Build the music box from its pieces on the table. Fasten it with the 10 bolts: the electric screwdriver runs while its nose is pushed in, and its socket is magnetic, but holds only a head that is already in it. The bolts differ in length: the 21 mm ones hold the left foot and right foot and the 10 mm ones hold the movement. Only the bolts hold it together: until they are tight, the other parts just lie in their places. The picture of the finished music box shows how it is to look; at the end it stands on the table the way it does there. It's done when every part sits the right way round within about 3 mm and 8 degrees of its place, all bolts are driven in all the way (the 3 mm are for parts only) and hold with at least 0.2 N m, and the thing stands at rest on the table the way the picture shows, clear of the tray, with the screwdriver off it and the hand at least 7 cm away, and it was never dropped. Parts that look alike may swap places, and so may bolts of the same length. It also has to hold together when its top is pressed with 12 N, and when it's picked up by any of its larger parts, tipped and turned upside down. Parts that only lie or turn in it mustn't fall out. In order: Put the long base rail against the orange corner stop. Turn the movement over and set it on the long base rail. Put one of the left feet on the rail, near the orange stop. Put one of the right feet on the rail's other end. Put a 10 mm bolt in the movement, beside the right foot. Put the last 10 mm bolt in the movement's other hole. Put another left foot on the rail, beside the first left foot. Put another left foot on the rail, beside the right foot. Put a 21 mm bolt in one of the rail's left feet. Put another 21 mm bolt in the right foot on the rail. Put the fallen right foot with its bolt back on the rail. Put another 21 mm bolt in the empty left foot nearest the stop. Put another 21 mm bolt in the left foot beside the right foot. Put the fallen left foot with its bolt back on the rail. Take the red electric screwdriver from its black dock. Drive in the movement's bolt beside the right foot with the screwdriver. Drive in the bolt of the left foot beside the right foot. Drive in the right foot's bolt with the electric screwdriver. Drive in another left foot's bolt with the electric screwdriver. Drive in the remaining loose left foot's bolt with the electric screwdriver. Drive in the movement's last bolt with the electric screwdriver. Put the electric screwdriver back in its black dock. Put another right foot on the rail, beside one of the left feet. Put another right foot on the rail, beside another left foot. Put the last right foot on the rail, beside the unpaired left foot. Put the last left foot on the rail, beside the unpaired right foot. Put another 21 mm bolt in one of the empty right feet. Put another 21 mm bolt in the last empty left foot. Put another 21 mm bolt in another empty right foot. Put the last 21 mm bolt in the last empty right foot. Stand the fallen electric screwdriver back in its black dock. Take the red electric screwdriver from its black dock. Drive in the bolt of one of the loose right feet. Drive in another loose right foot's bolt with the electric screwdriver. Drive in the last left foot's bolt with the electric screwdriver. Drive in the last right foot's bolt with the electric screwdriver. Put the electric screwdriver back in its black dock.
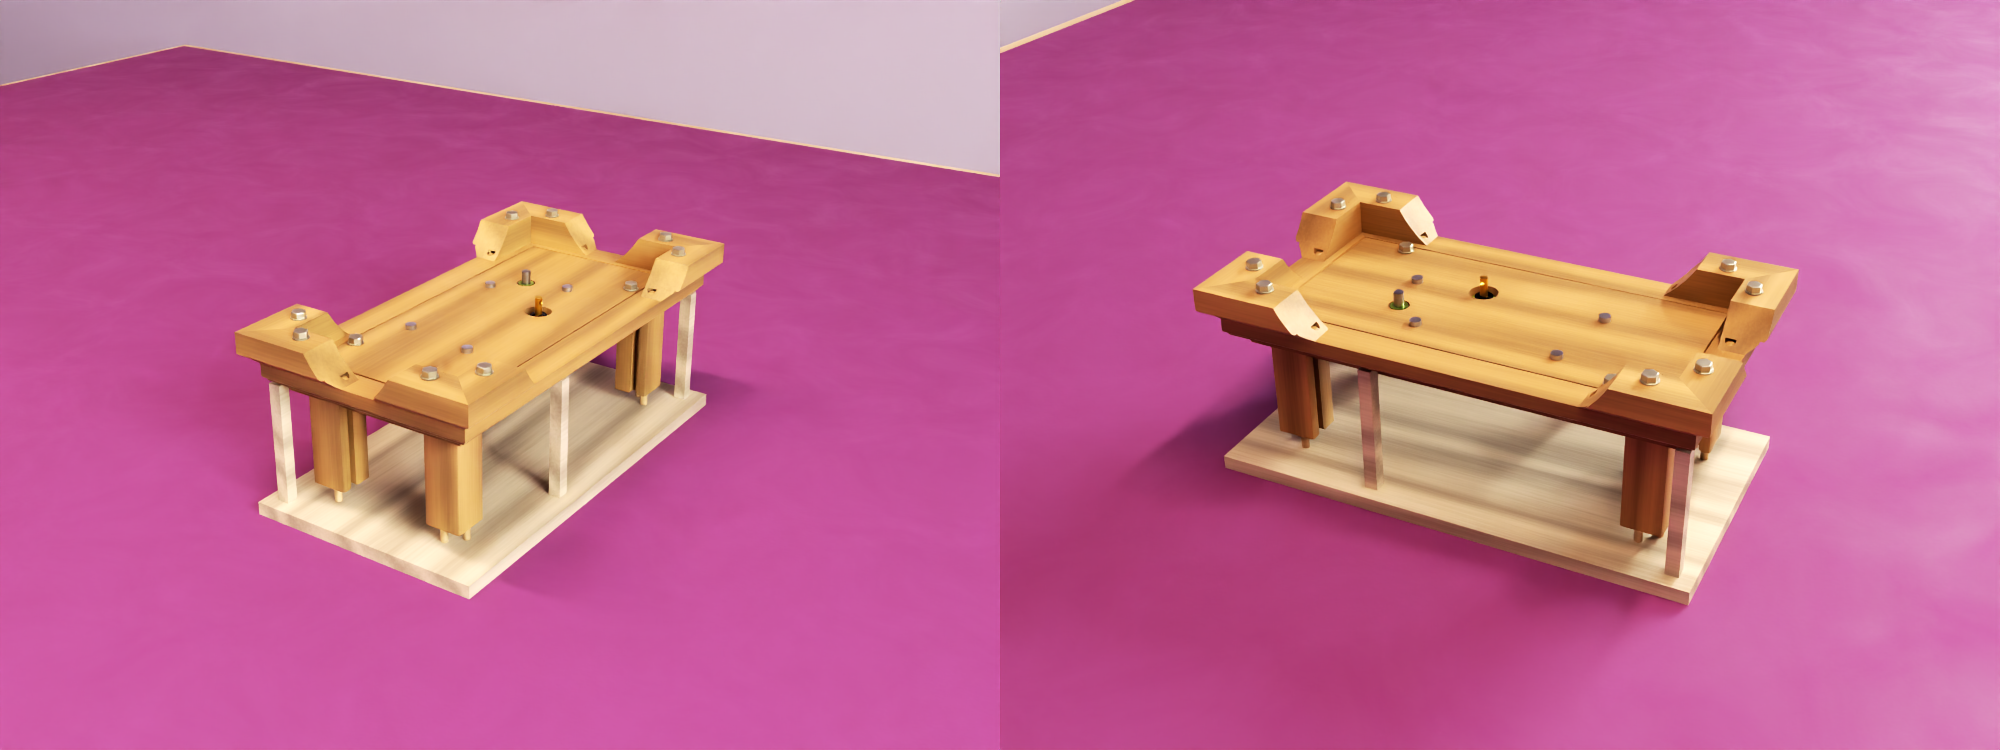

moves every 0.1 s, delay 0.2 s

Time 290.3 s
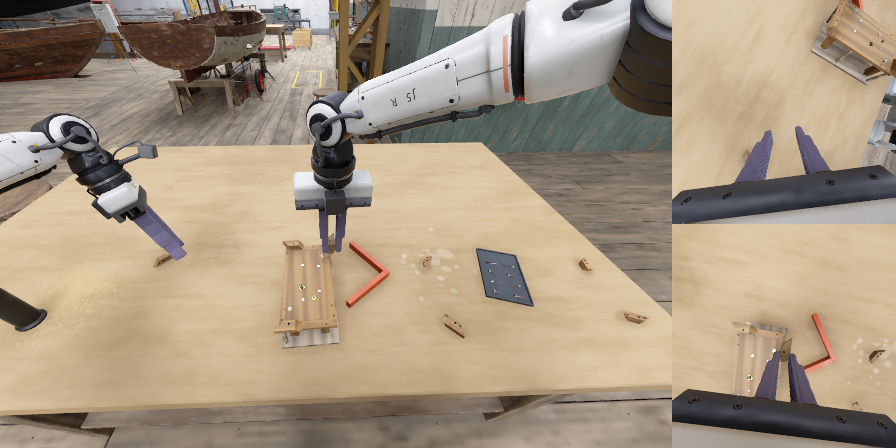C543 R494597332499600501600501508016e551503292 L403604337524597493560479423042e375537268

R499504501 L464515506503495513500
R500502500 L473516505502496510500
L484514503501497506500
L494510501501499503500
L498505501
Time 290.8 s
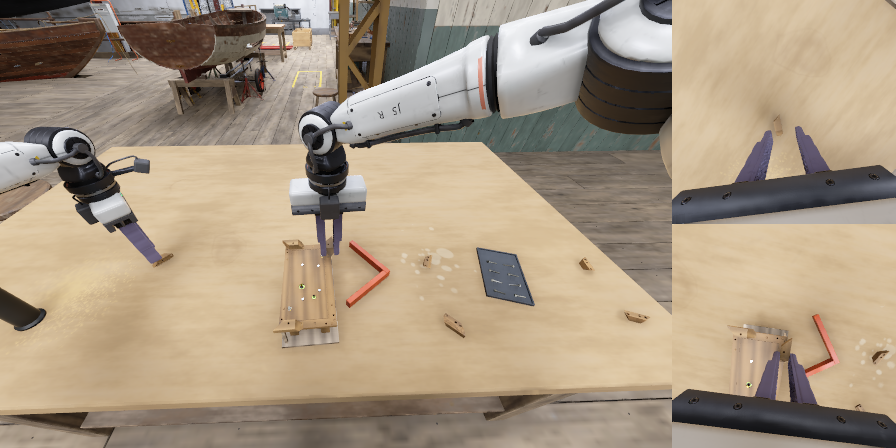C543 R494599332500600500600500508016e550504292 L385612341501600500571499429042e375537267

hold
hold
L501500500
hold
hold
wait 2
